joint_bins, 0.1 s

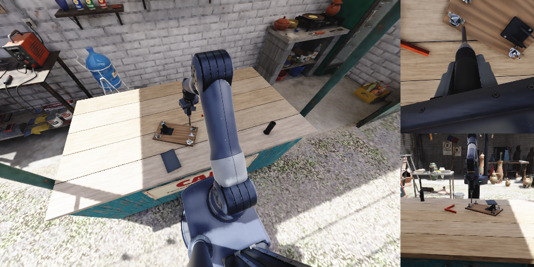R joints 0 49 75 5 44 -20, 622 13 970, 19 6 -98, -29 96 0, 32. Torso joints 590. Base. Camera 10 131 1604, 54 -18 -82, -31 -95 0

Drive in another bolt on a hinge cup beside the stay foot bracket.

128 128 129 128 127 128 0 128 128 128 128
